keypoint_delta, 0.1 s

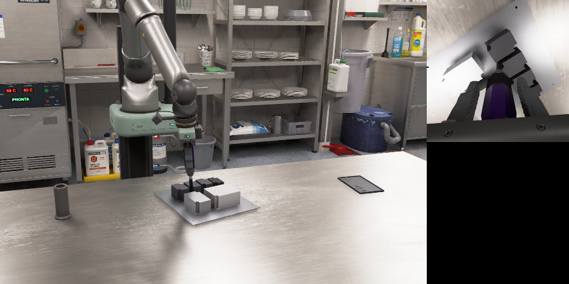R -70 450 1293, 6 99 12, -9 -11 99, 50. Base. Camera 595, 0 29 96, 100 -2 0

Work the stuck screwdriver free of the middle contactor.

R500500500 B500500500
